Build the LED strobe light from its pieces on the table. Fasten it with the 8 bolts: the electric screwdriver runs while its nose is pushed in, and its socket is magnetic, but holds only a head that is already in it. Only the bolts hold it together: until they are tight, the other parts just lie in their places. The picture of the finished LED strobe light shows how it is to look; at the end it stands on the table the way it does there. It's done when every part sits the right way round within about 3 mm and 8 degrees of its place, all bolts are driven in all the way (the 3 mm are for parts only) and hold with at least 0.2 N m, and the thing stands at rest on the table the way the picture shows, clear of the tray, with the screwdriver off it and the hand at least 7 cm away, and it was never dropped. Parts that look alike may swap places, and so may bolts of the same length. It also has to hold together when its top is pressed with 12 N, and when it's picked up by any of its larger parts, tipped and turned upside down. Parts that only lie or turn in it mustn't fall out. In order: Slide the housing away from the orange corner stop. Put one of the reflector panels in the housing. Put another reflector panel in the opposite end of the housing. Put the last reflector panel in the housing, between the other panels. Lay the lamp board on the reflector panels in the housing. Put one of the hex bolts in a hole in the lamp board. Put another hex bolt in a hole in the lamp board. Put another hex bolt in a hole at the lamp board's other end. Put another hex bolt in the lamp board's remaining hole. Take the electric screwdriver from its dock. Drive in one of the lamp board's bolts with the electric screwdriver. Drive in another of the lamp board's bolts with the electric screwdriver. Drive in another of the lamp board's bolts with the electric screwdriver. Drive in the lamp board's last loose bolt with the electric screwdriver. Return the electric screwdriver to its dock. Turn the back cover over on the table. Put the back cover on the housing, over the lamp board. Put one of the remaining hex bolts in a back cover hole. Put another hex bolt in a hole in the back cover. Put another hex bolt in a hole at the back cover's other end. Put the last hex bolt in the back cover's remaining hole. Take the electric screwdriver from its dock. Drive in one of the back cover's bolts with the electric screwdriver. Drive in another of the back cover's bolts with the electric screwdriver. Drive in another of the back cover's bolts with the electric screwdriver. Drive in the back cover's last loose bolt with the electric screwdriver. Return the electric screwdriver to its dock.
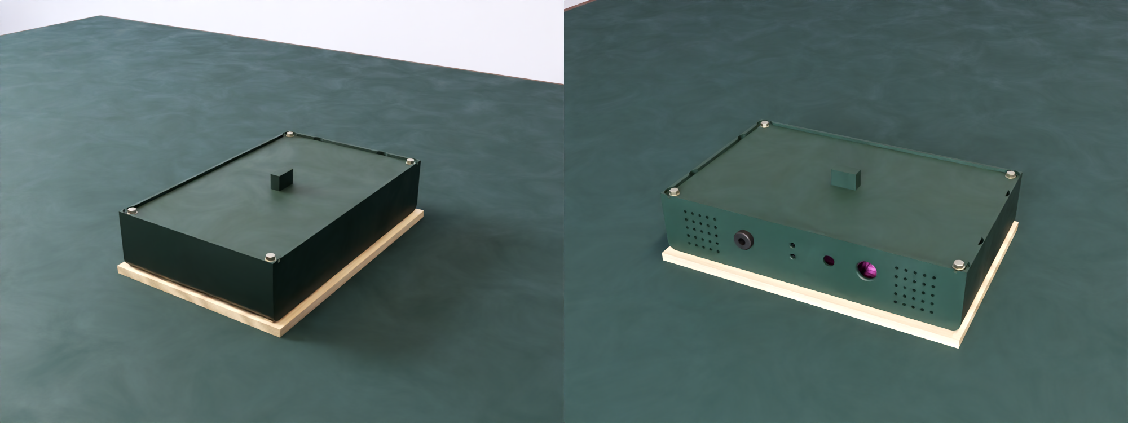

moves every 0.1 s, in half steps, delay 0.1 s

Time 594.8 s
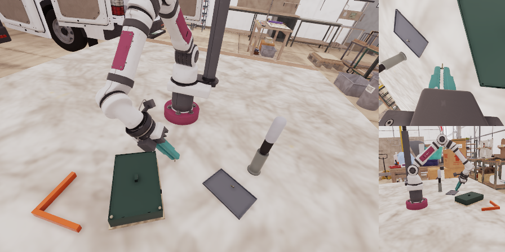C539 R497605341557581515420550532006

R440494511526558485500
R442496512526558483500
R442498512525558481500
R442500514525558479500
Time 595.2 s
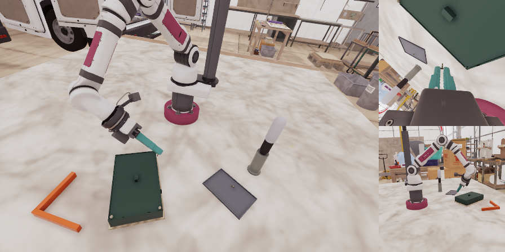C539 R483603344571571500453548574006

R441498516523558478500
R439498515523558478500
R436496512524558477500
R433498514523556472500
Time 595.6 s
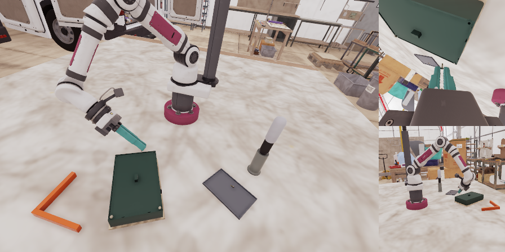C539 R472603347577561482490539591006

R431500515521556472500
R429506515519554469500
R430510513519554469500
R432514512517552469500
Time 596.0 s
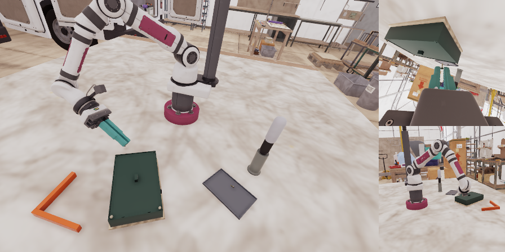C539 R455604350577547456539520590006

R438518513515550470500
R448520511510540474500
R461520510506530481500
R476516505504518491500
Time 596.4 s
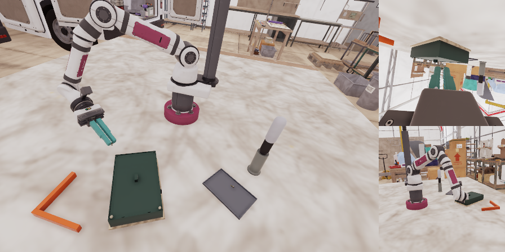C539 R445607353570538439564504577006

R490510500503508497500
hold
R500502498500500500500
hold
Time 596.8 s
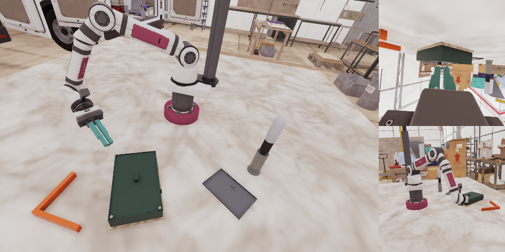C539 R443609353568536436568501573006

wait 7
R502500498
R510500494
R517500487
R525500479
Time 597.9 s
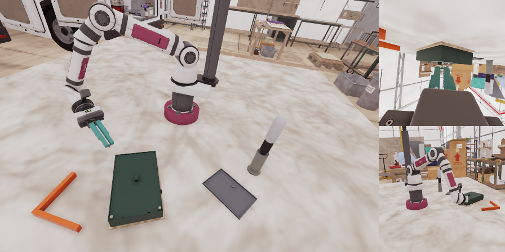C539 R445609351568536436568501573006

R530500474
R530502474
R525502479
R516504485
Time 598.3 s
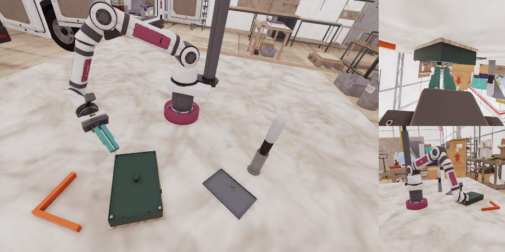C539 R450609347568536436568501573006

R508506492
R503506495
R503504497
R500504498
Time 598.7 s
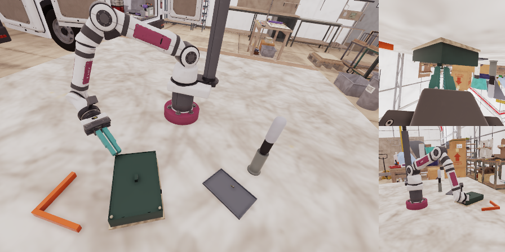C539 R452610345568536436568501573006

R500504500
R500504498
hold
R503504497
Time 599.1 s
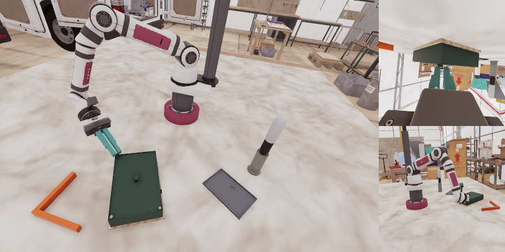C539 R452611345568536436568501573006

hold
R500506498
R500504502
hold
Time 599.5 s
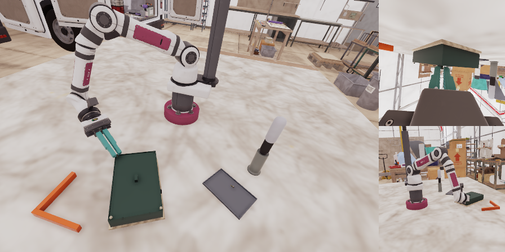C539 R452611344568536436568501573006

R498502500
hold
R500500500
hold
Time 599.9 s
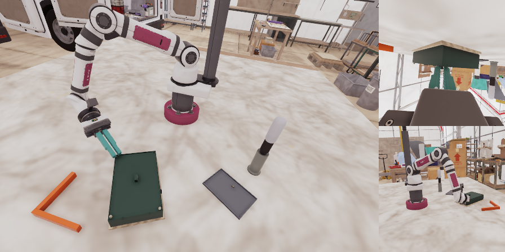C539 R452612344568536436568501573006

hold
hold
R500500500500500500515
R500500500500500500506
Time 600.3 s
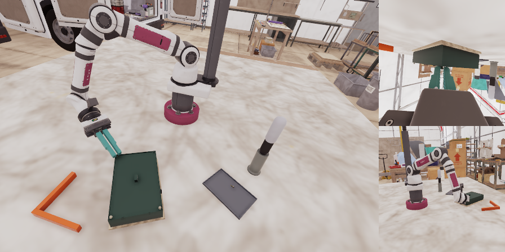C539 R452612344568536436568501573006

hold
hold
R498498502
R498494502
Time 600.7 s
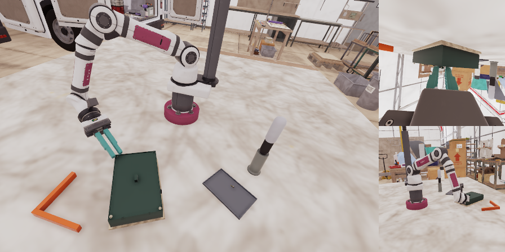C539 R452612344568536436568501573012

R495486505
R492478508
R492476508
R492480507
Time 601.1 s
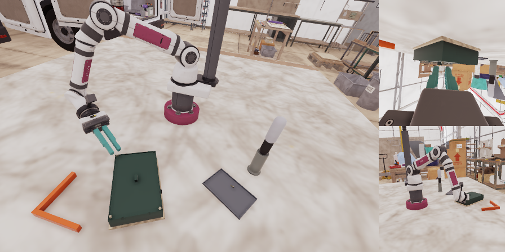C539 R450608346567537436569501573012

R495488505
hold
hold
hold
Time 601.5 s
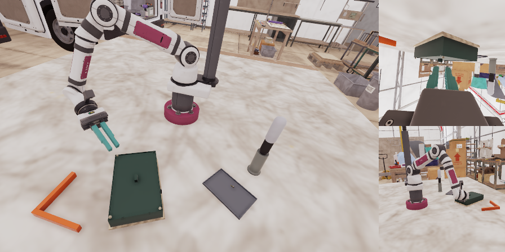C539 R450606347568537436568501573012

hold
hold
hold
hold
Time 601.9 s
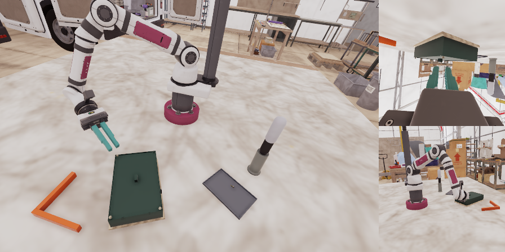C539 R450606347568536436568501573012

hold
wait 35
R500500500500500500505
R505498497502498498500
R514496493509494498500
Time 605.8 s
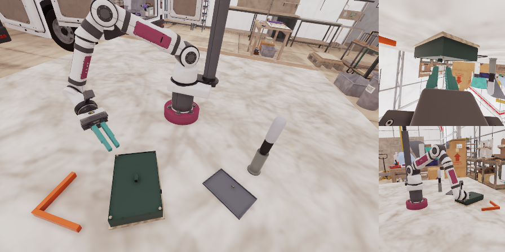C539 R450606347568536436568501573017

R533494489519486498497
R552494487529478496500
R569494486542472497500
R579494487551470501500
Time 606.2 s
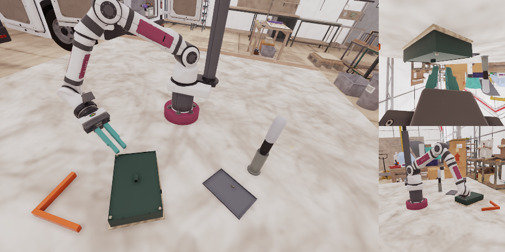C539 R458605344575544451559487579014

R583494486554470506500
R585498486553474512500
R587500486551476518500
R589500487548480523500
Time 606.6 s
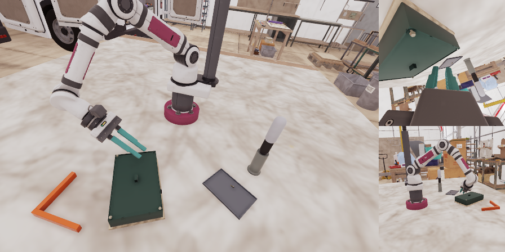C539 R475604341578561487545459579014

R587500484541484528500
R583504484536486531500
R583508486531488534500
R583510488525490536500
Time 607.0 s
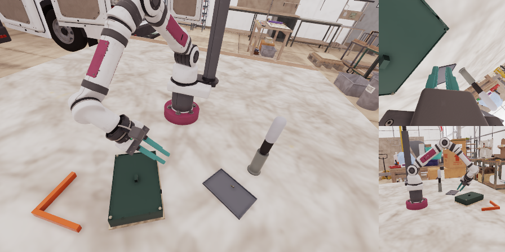C539 R493605338563576517546446571014

R582510489518492537500
R583512488514494538500
R583516486508496539500
R583516486502498539500
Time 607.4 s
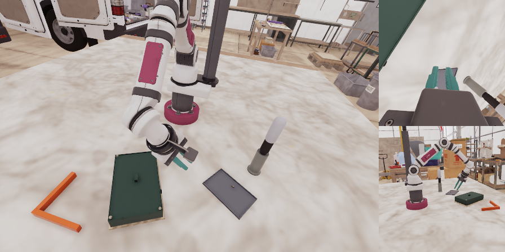C539 R510607335539587530556451567014

R583518484495500540500
R585524484490502537500
R589526485484502533500
R593524486479504530500
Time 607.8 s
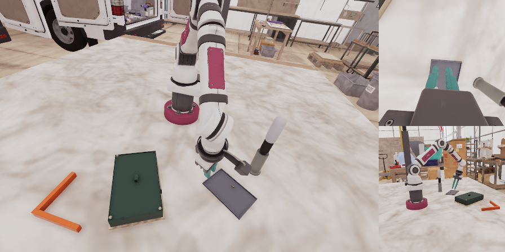C539 R528612332512595527567472569014

R589526487474504525500
R578532491474504517500
R559534493479504510500
R537528492485504505500
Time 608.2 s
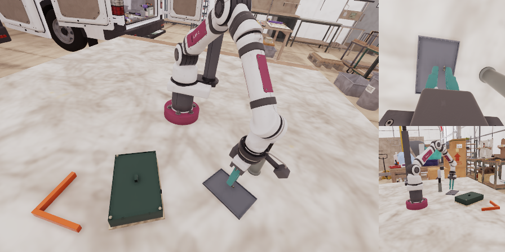C539 R546618330495599510572497570014

R518520494489504502500
R505514497
R498508500
hold
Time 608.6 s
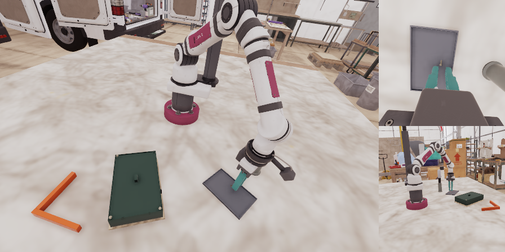C539 R549621329494600505573501569014

hold
hold
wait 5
R500502500
R498506500500502500500
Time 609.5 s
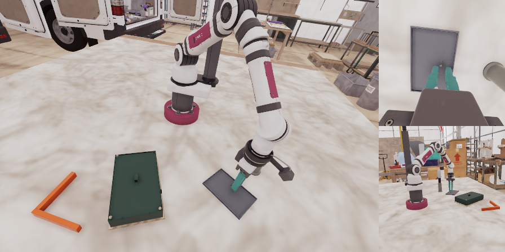C539 R548621329495600505573500568014

R498510500500504500500
R498514500500504500500
R500514500500504500500
R500512500
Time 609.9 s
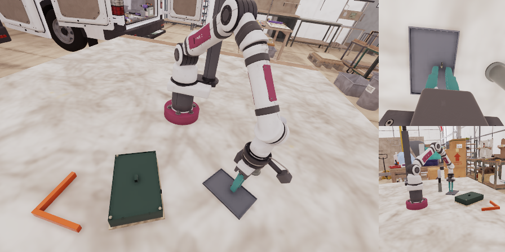C539 R548624329495600505574500567014

R500508500
hold
hold
R500504500500500500486
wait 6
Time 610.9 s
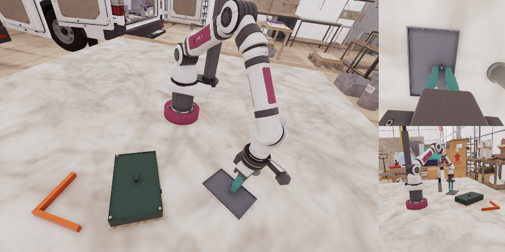C539 R548625329495600505575501566009

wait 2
R500500500
R500496500
R500488500
R500480500
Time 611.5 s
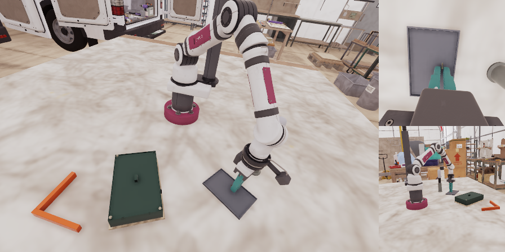C539 R548625329495600505575500566006

R500482500
R500488502
hold
R500498500
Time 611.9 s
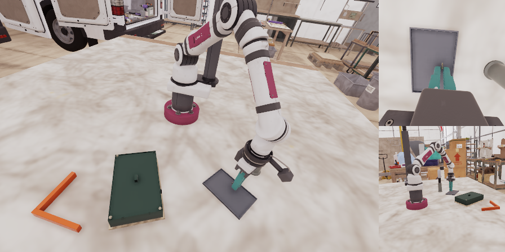C539 R548621329495600505575500566006

hold
R500500500
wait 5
R500494500500496500500
R498484502502490502500
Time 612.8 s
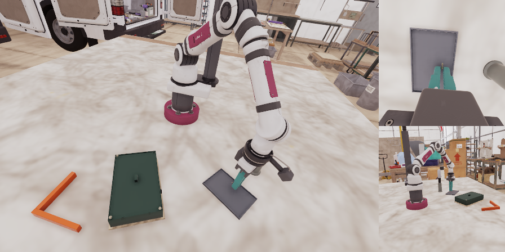C539 R548621329495600506575500566006

R493468505503480505500
R488448508507466508500
R483430513512452513500
R477416520515442516500
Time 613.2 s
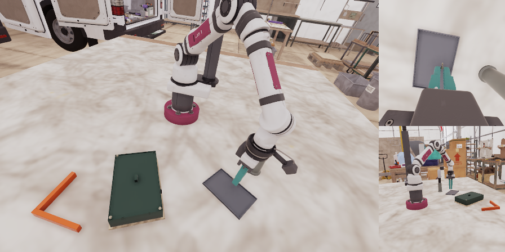C539 R546613330490599507561501579006

R474410525519438516500
R474408527521436515500
R474414527523436515500
R470426524525438516500
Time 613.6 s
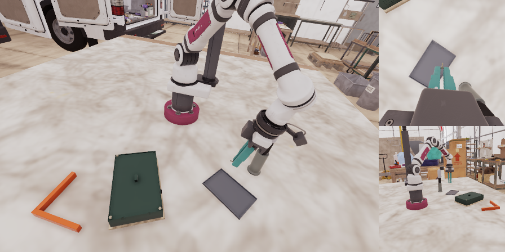C539 R542597334478597510527496596006

R469440522527438516500
R466456523530440515500
R466468523530440515500
R466476525532440513500
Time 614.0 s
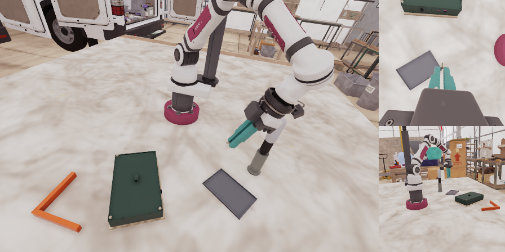C539 R535583340462591514480477595006

R464482525534440514500
R465486521534440514500
R463490518534440514500
R463496518536442512500
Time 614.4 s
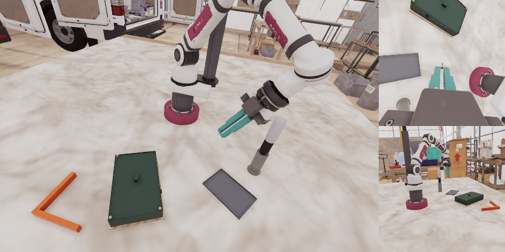C539 R529580344449585515450457575006

R461498520538444513500
R461498520540444513500
R462496516540444513500
R462494512540446513500
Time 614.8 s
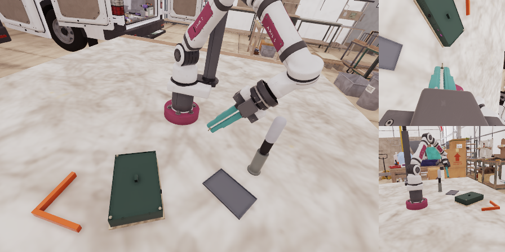C539 R521579348437576512431437536006

R462494512540448513500
R462494514542448515500
R464496513544450516500
R465496511544450516500
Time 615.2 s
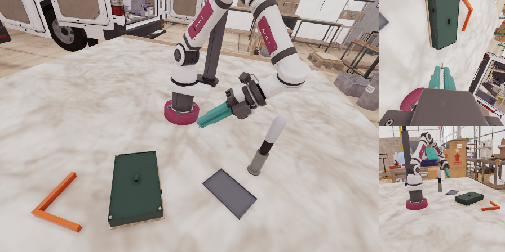C539 R513578351426567507433427488006

R463496510546452516500
R465496509546452516500
R466498507548454517500
R466500505547454519500
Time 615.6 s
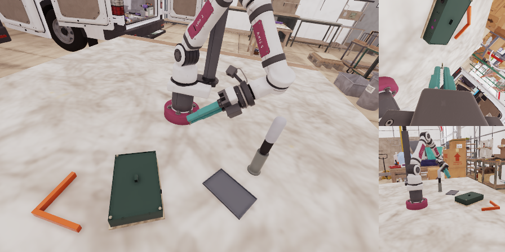C539 R506577353418557499453432444006

R468504505547456519500
R470508506547456519500
R472518506547458521500
R474532505545462520500
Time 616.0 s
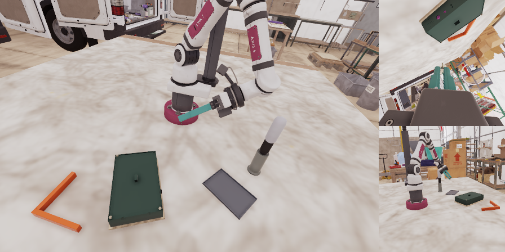C539 R499578354413548490484453413006

R477550501543466520500
R480568500537470516500
R484584500532474513500
R487592501528478510500
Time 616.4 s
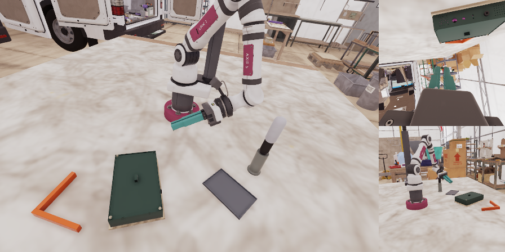C539 R494588355410539481513481403006

R489586504523482507500
R491568504516486503500
R495544503510490500500
R498524500
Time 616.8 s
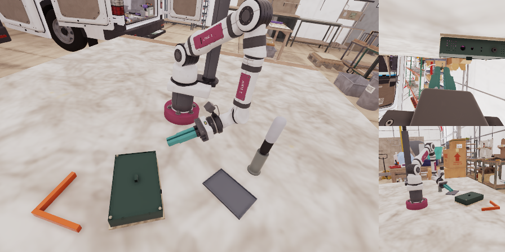C539 R491605355410535475527498404006

R500510498
R500504498500500500500
hold
hold
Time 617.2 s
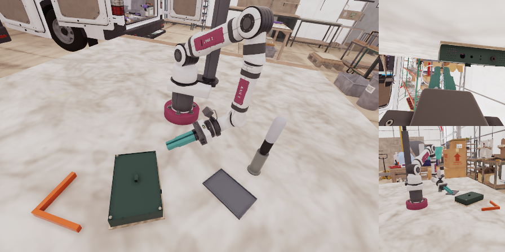C539 R491608355411536474529501404006

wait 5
R498500500
R490500500
R480498498
R468500495
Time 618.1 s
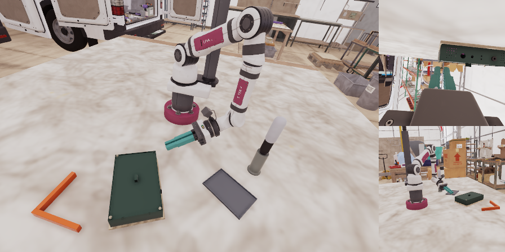C539 R490608355411536473529500404006

R461504493
R461506491
R467506491
R477506493
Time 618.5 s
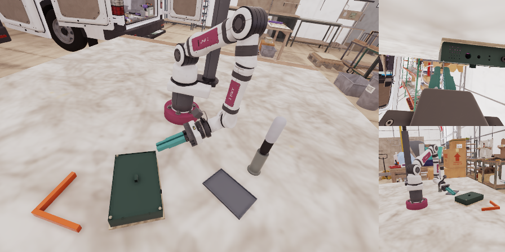C539 R482609354411536474528501404006

R487504495
R495504497
hold
R500504500
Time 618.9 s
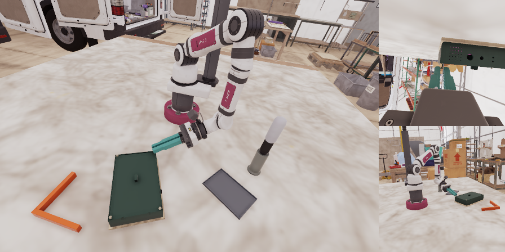C539 R479610352411536473529501404006

R500504500
R498504500
hold
R497506497
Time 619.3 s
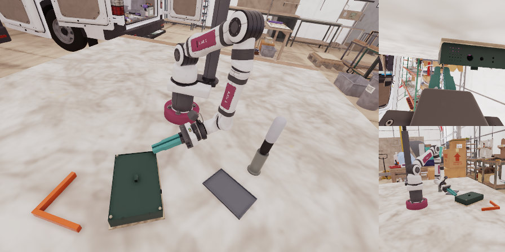C539 R479610353410536473529500404006

hold
hold
R498508498
hold
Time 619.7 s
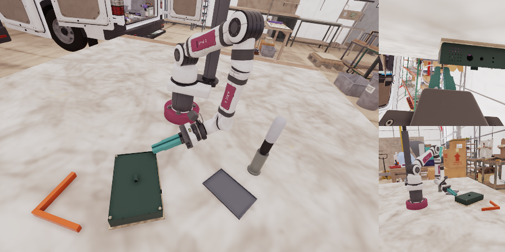C539 R479610352410536474529500404006

hold
hold
hold
hold
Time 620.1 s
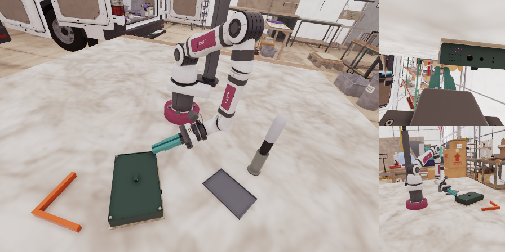C539 R479611352410535474528500404006

hold
hold
hold
R500504498
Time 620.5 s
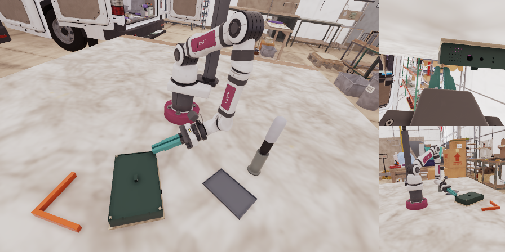C539 R479611352410535474528500404006

R503496497
R507482497
R509466498498500498500
R511454496495502497500
